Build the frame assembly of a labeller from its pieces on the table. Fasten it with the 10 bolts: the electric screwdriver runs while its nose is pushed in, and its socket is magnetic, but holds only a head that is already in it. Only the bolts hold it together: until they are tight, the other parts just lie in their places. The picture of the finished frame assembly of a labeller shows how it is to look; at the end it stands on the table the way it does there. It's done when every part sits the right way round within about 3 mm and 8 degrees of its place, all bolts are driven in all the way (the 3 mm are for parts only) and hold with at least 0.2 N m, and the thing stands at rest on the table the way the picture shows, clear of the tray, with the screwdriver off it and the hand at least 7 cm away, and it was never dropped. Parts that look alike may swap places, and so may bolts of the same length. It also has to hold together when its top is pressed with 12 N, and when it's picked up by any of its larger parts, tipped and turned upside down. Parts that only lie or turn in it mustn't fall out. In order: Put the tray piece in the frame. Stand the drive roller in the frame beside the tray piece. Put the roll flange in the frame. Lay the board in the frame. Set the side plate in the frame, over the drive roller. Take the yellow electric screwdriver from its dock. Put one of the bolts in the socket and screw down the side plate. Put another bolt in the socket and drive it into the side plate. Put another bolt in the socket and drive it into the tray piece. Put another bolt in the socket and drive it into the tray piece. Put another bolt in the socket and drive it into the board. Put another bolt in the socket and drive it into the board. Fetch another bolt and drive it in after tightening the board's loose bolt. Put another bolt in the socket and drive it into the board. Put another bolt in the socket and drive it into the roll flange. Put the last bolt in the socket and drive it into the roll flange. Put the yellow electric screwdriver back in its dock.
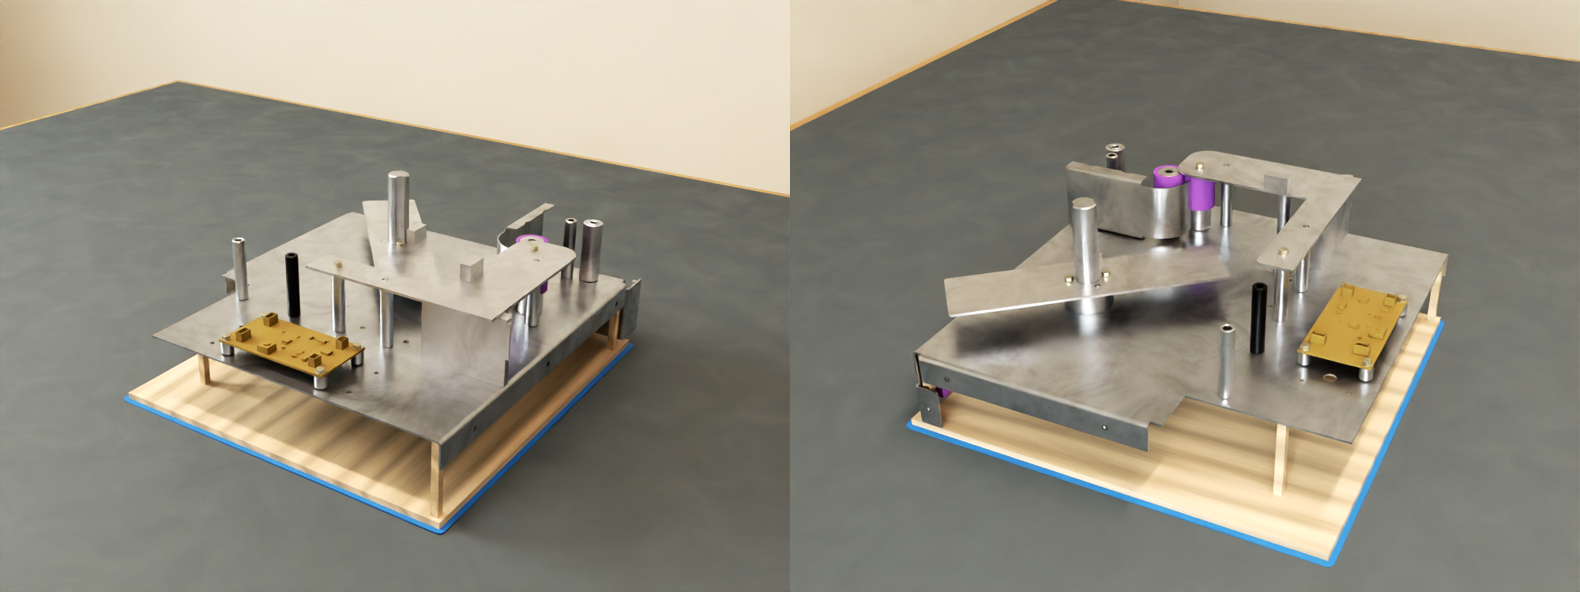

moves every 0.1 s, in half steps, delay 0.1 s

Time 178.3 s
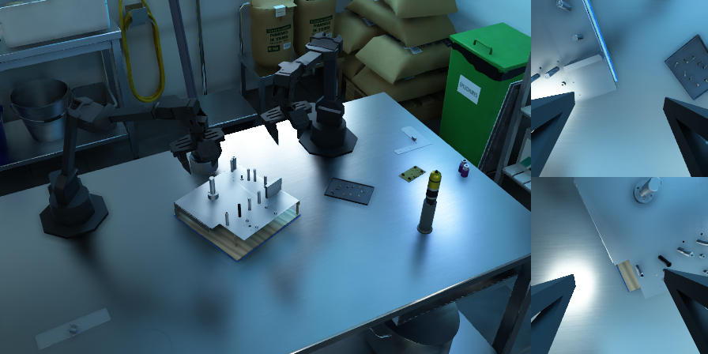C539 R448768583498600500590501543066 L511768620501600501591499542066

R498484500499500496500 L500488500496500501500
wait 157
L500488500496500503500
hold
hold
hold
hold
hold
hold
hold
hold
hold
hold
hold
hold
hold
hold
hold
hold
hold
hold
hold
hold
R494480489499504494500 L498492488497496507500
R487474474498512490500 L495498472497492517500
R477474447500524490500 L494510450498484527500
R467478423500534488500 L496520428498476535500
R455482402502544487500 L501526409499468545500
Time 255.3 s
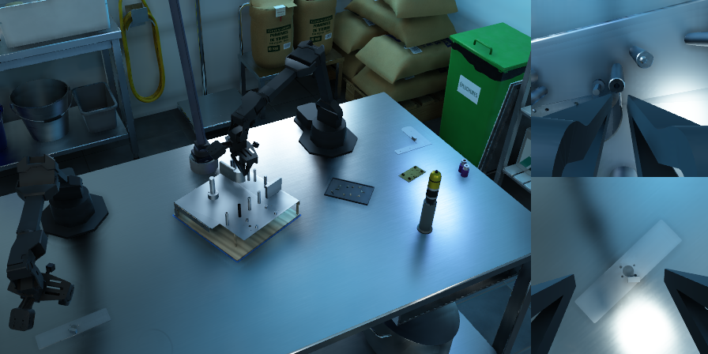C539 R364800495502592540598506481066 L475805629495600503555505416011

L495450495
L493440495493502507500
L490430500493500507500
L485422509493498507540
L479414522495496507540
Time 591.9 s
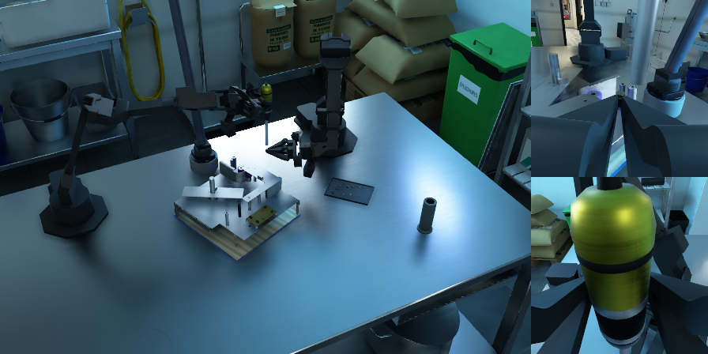C539 R498751647576539552557499418034 L496790637401509493493499600002

hold
hold
hold
hold
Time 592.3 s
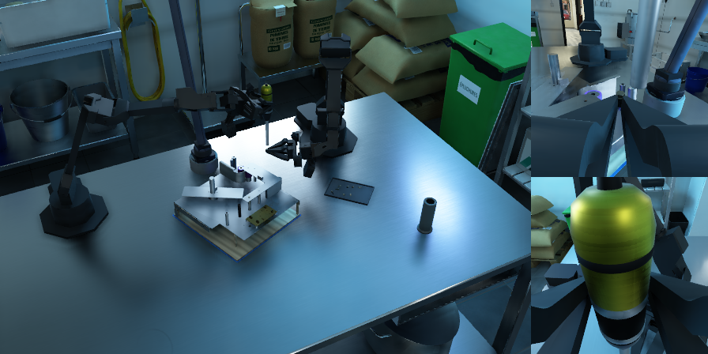C539 R498752647576539553557499418034 L496790637401509493493499600002

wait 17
L500492498498500500509
L500488502496500501500
L501486508
L502484512
L503482516
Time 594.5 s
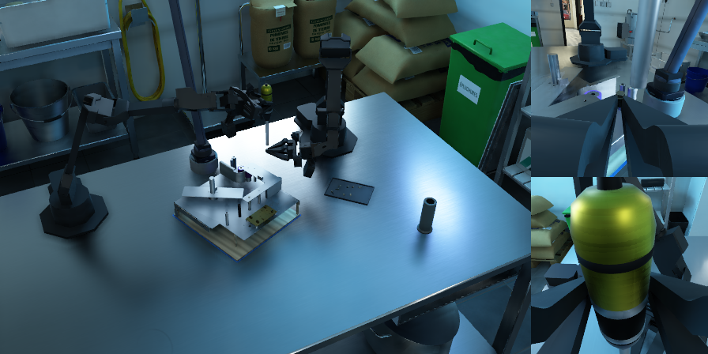C539 R498752647576539553557499418034 L496790637401509493493499600002

L503482516496502501500
L502482514498502500509
L502482512
hold
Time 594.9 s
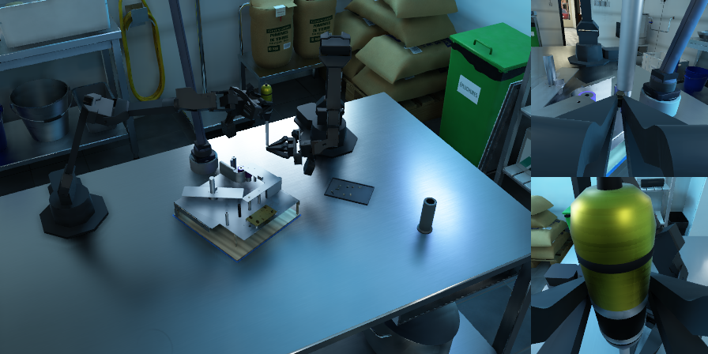C539 R498752647576539553557499418034 L496789639401509494494499600003

L500486502
L500490498496498501500
hold
hold
L500490498
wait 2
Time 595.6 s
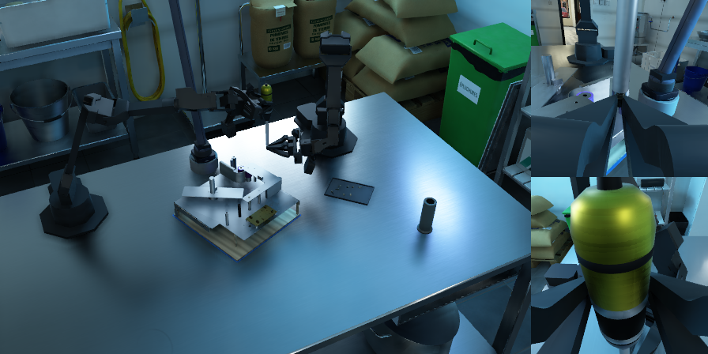C539 R498752647576539553557499418034 L496789640401509494493499600003

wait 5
L500486498
L500482498494500501500
L500478498
L500476498492500501500
L500474498
L500472498490502504500
L500472498
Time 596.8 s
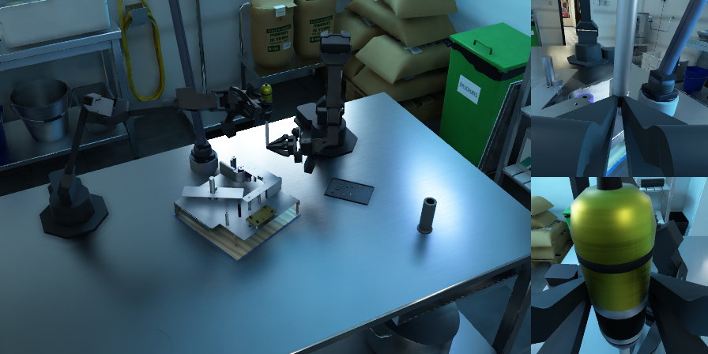C539 R498751647576538553557499418034 L496788640401509494493499600003

hold
L499480496494500503500
L499484494494498503500
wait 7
R491448495501500492500
hold
L499486496
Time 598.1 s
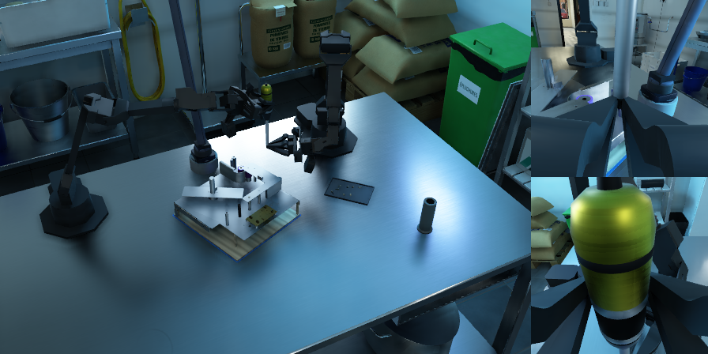C539 R498751647576538553557499418034 L496787640401509494494499600003

hold
R493452495 L500486498496498501490
R495456497 L500486498496500501500
R496464499 L500484500494500501500
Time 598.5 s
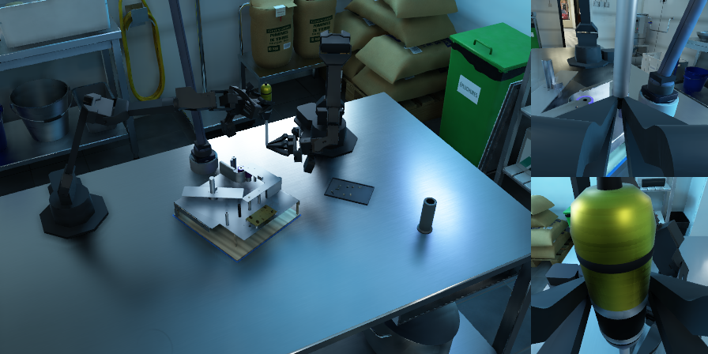C539 R498751647575539553558499418034 L496787640401509494494499600002

R498474498503500493500 L500476500492500503500
R500486498501500496500 L500468500489502504500
R500498498500500500500 L500462500489502506500
R500510500 L498458500487504506500
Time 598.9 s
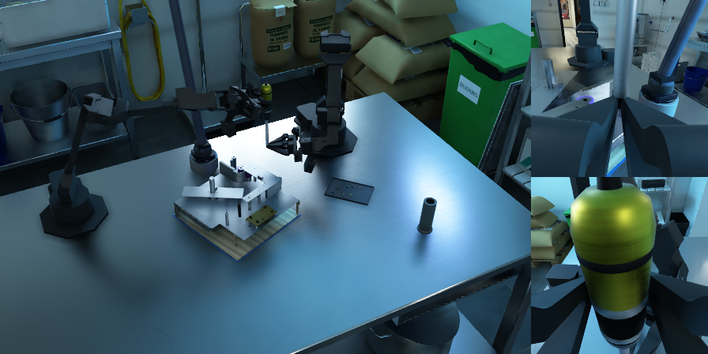C539 R498751647576538553558499418034 L496786640401508494494500600002

R502512498498500502500 L498460500
L500460498
hold
R501506494498500500500 L499466494
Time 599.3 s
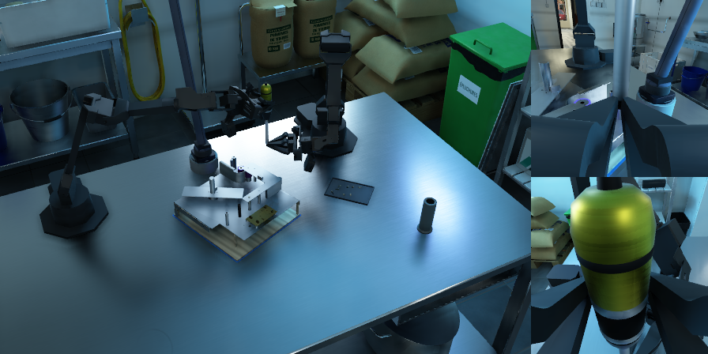C539 R498751647575538553558500418034 L496786641400509495495500600002

R499488494499502496500 L499476494493498505500
R497468492501502494500 L501486492494498503500
R495458493501502492500 L501494492498496502500
R493454493502502489500 L499498492
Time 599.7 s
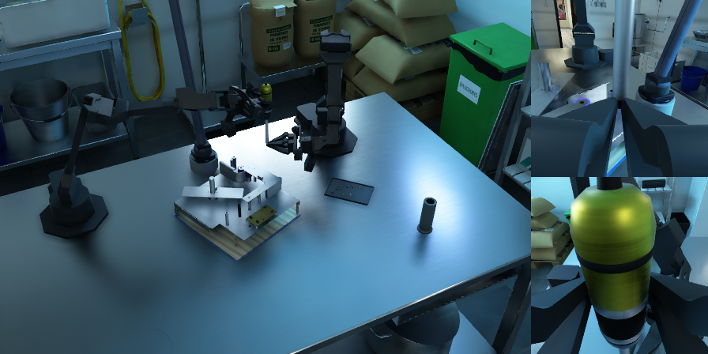C539 R498751647576538553558500418034 L496786641400509495495500600002

R493452495 L499496492498496502500
hold
L497492496
hold
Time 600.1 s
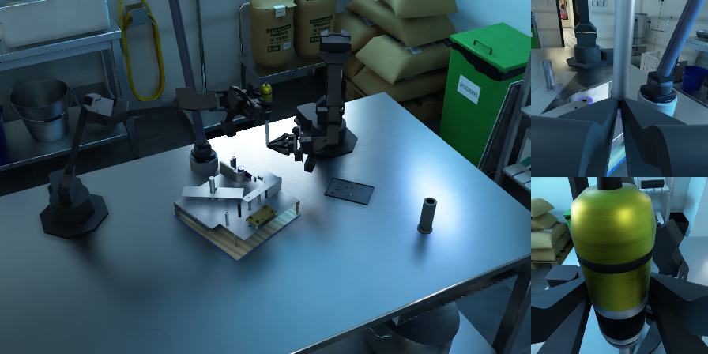C539 R498751647576538553557500418034 L497787640401509494494500600002

hold
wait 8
L498492498498500500515
R492448499 L498492498496500501507
R492446499 L500490498
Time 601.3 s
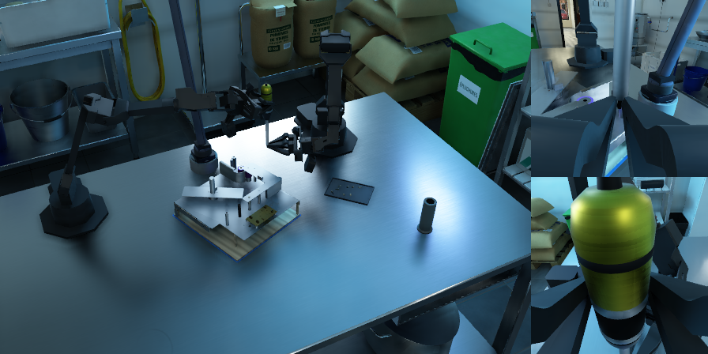C539 R498751647576538553557500418034 L497787640401509494494500600007

hold
L502492498
L502496498
L502502498498498500506
L506504499
L508508501500500502500
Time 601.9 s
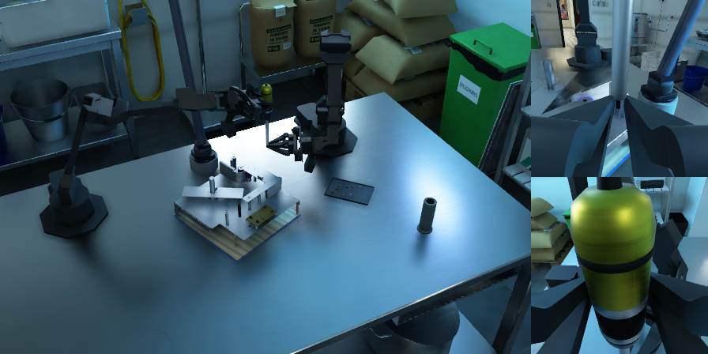C539 R498751646576538553557500418034 L497787640401509494494501600013

L512506500
L514506502
L513502502
R490446500 L510500500
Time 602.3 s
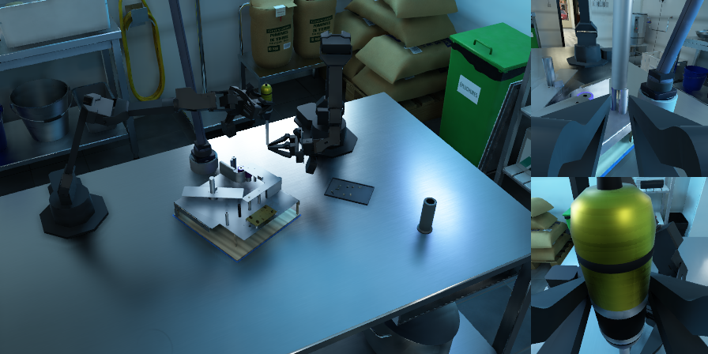C539 R498751646576538553557500418034 L498788640401509494494500600013

L506496499498500500500
L502492498496498501500
hold
hold
L500490498
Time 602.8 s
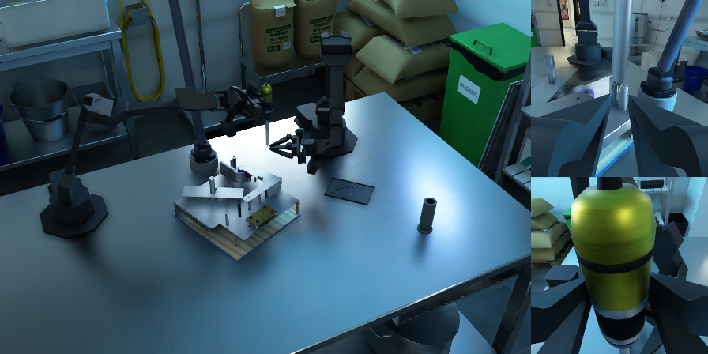C539 R498751646576538553557499418034 L499789640401509494494500600013

hold
hold
hold
hold
hold
hold
L500490498496500501500
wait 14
R492448499 L504490497
R496452499503500491500 L511492496
R498452498 L521492494494500501500
R498450498 L532492495492502499500
R495442495 L536494498485504496500
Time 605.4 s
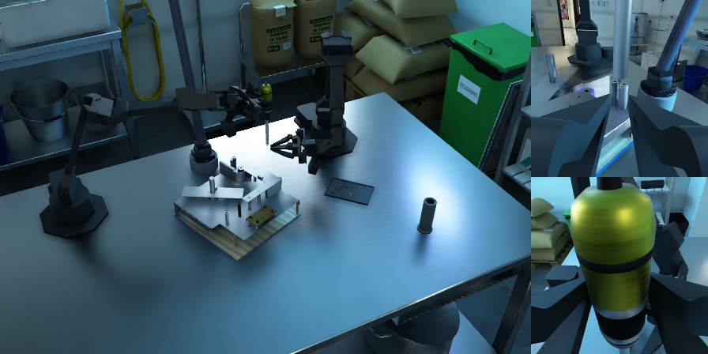C539 R498750647576538553557500418034 L501789640401509494494501600013

R486426490500500490500 L539494502474508492500
R475422482500498490500 L538498508461512486500
R462438470501494492500 L532504511448518480500
R446452458503488493500 L526512512437524474500
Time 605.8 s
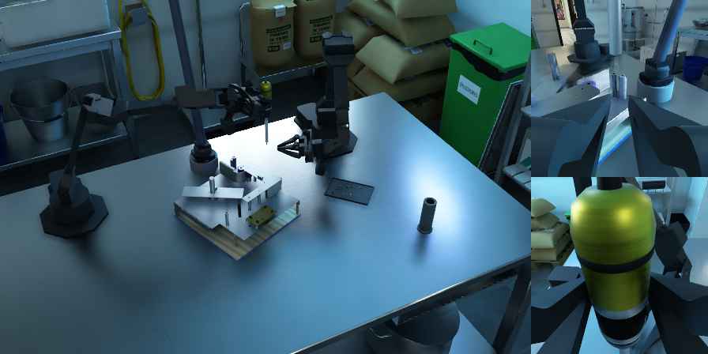C539 R498749646575539554558500419034 L507790641401513497499514599013

R430464447503482495500 L518518513428530472500
R422474444505478495500 L516522511422534469500
R420476449507476491500 L518522511418538469500
R427474462508478486500 L520522509418542471500
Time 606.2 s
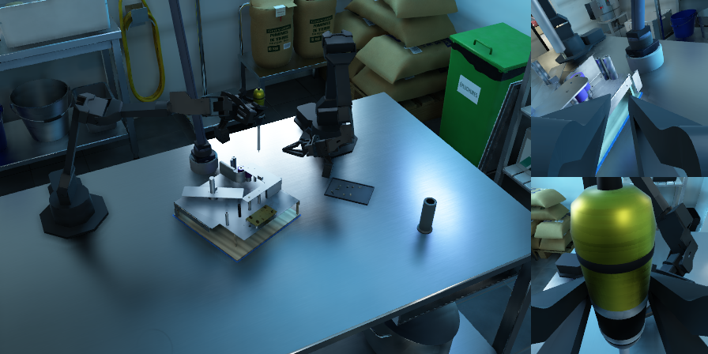C539 R489753638568541561567501425034 L510794644404528505519548586013

R439472478509482484500 L524522508418544473500
R456468493508488485500 L527520504421546475500
R472462505 L531518501421550475500
R483458509 L532518499421552475500
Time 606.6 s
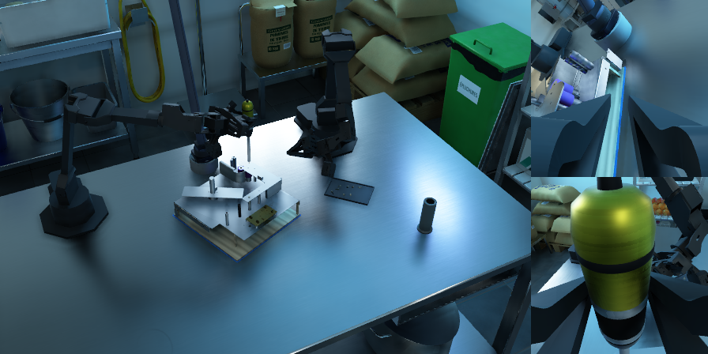C539 R482758634563538568573500432034 L514800646412545512545574550013

R487454508 L536516498423554477500
R489452506 L537516494425556476500
L541516491427558476500
R491450506502502489500 L542518487429560476500
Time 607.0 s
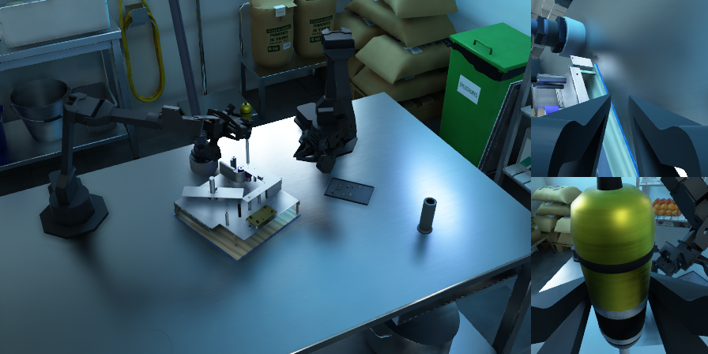C539 R482759634562538569574501433034 L519804646422561516562578502013

L546518484431562477500
L548522482433564477500
L552528481437568478500
L553534477441570478500
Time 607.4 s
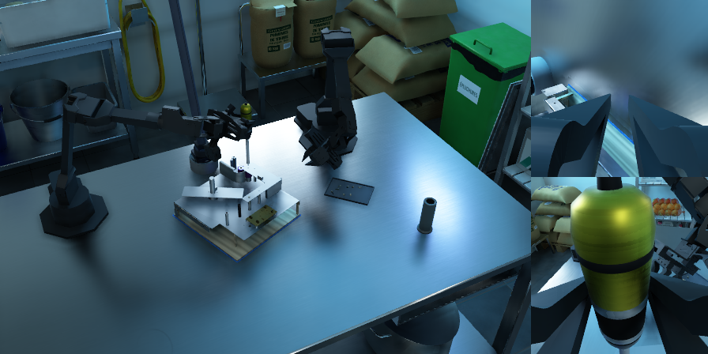C539 R482759634563538568574501432034 L526809645436575517562563453013

L553534475444572479500
L552534473448574478500
L552530471448576478500
L546522472456568481500
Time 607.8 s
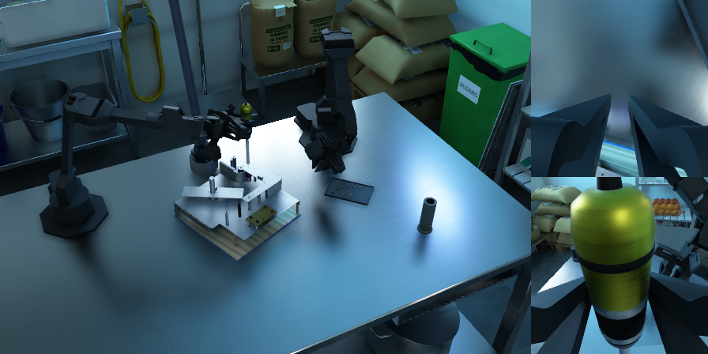C539 R482759634563538568574501432034 L535816643452586515540537416013

L533512478469546487500
hold
hold
hold
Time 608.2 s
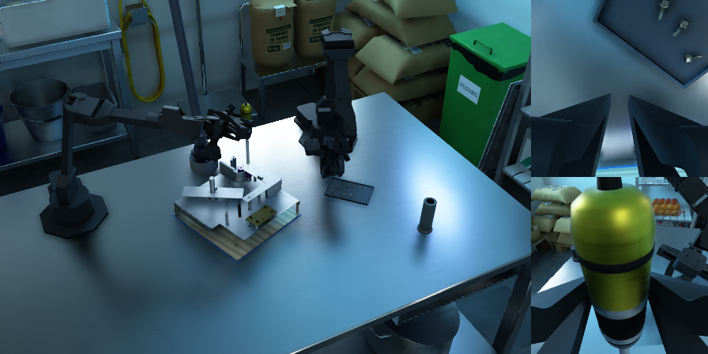C539 R482759634563538568574501432034 L539818641461591512519521404013

hold
L502494489496502499500
L513500484487522494500
L528506475474548488500
L541510469464570482500
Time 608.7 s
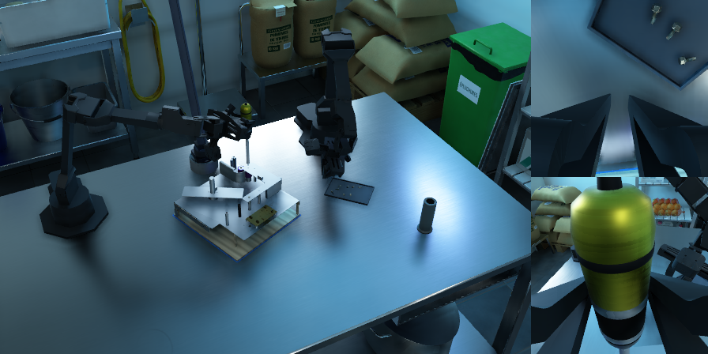C539 R482759634563538568574501432034 L541819640464593512509516402013

L549512463462580478500
L550510461464582478500
L550508459466584477500
L548506459470584477500
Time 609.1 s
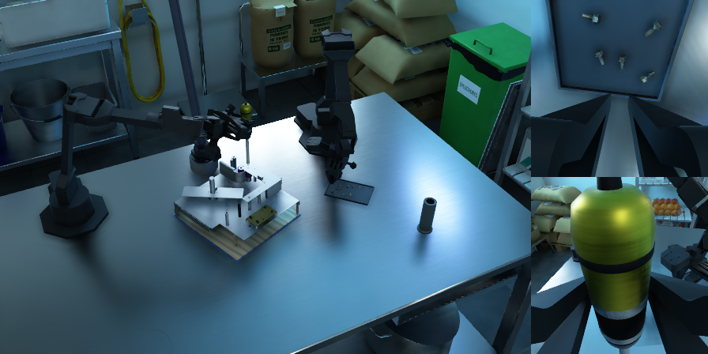C539 R482759634563538568574501432034 L549822636479598506464499407013

L544502460472580476500
L536500463476572480500
L529498469481560483500
L520496474488542488500
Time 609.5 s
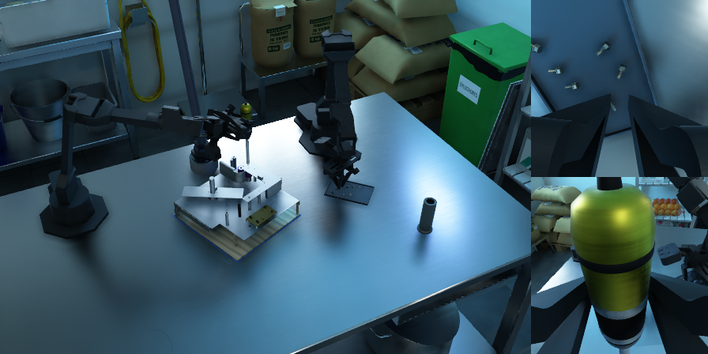C539 R482759634563538568574501432034 L555823632492600501428494430013

L513494480490526491500
L506492485
L502490489494504499500
hold
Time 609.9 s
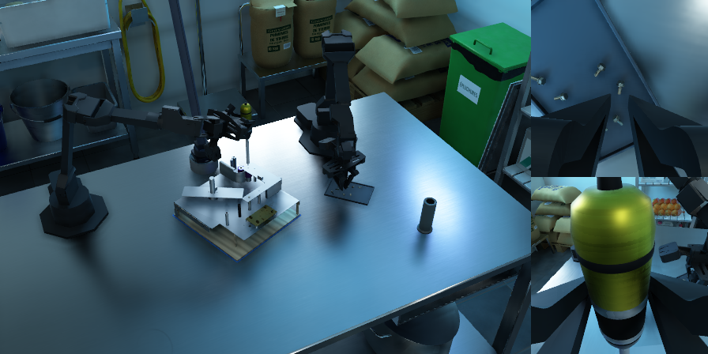C539 R482759634563538568574501432034 L556824631494600499421495438013

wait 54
R492454503 L499492494
R496466503503500493500 L499502496498504500500
R498478502503500495500 L500510498500506500500
R498486502 L500518500500510500500
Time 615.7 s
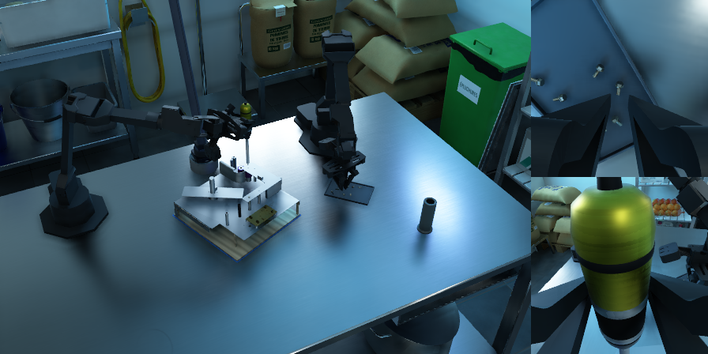C539 R482759634563537568574501432034 L556824630494600499420495440013

R501490504 L500520502500512500500
R501492504 L502518500498510500500
R501490504 L502516500498508500500
L502514500
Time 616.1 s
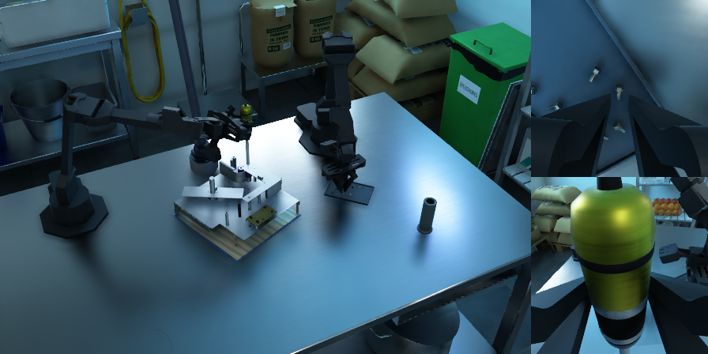C539 R482760634562537569574501432034 L556827631494600499417495444013

L502510500
L502506498
L502504498
hold
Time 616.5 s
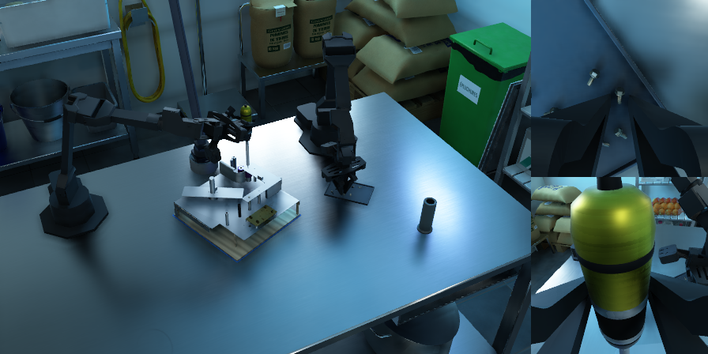C539 R482761635562537569574501432034 L556829631494600499417495445013

L502498498
L501494496496500499500
L501492494
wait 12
L501492494496498499487
R499480504
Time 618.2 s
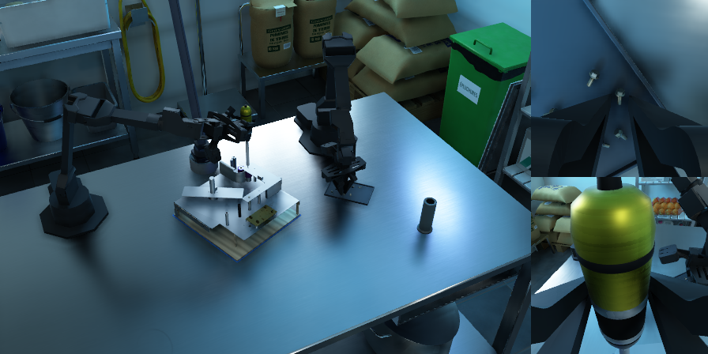C539 R482761635562537569574501432034 L556829631494600499416495445008

hold
hold
R499478506
R499478506
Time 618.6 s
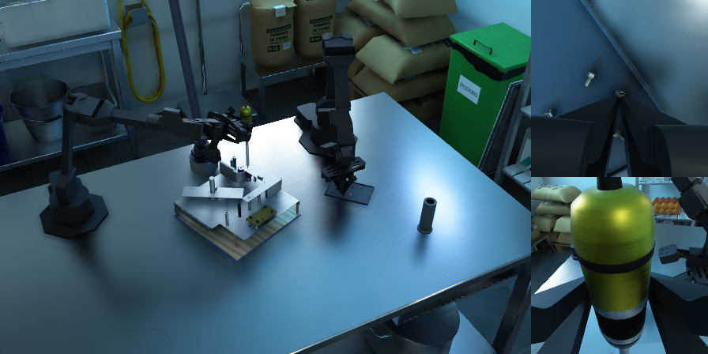C539 R482761635562537569574501432034 L556829631495600499417495445002

R499480506
R499482506
R499484504
R499486504
R499486504
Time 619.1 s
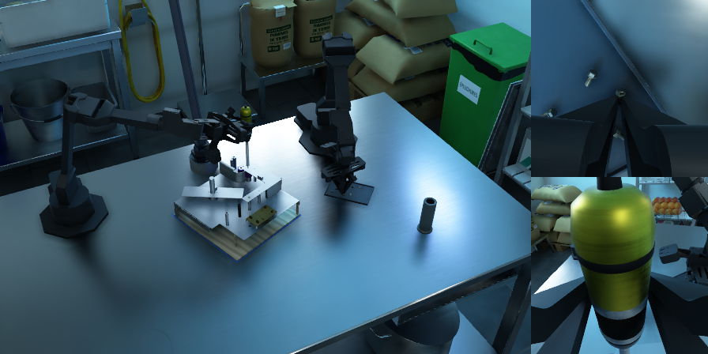C539 R482762635562537569574501433034 L556829631495600499417495445002

R499486504
R499488504
R500488502
R500486502
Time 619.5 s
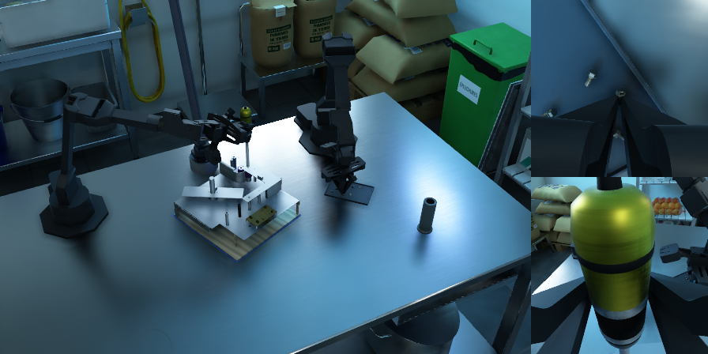C539 R481763635562537569574500433034 L556829631495600499417495445002

hold
hold
hold
hold
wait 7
